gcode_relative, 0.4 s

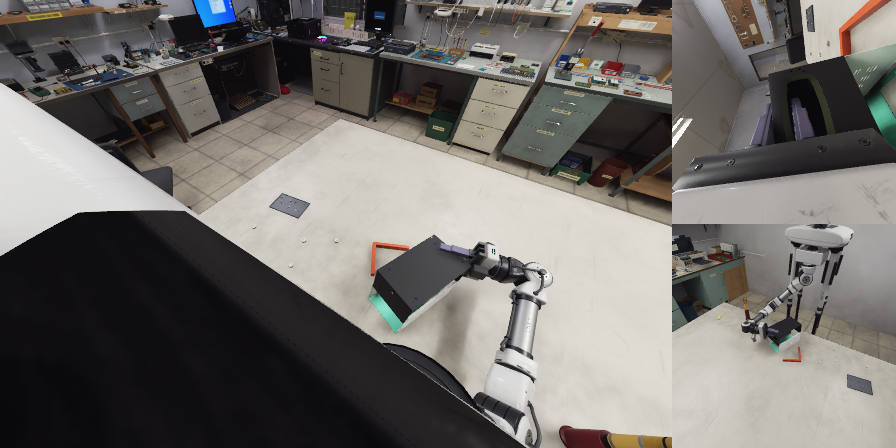R 698 4 166, -23 97 1, -2 0 -100, 22. Base. Head 35 50. Camera 234 44 709, 53 37 -77, 57 -82 0

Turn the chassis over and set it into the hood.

G91 G1 X-0.3 Y-0.3 Z-9.3 A0.3 B-0.3 C0.0 S0.0
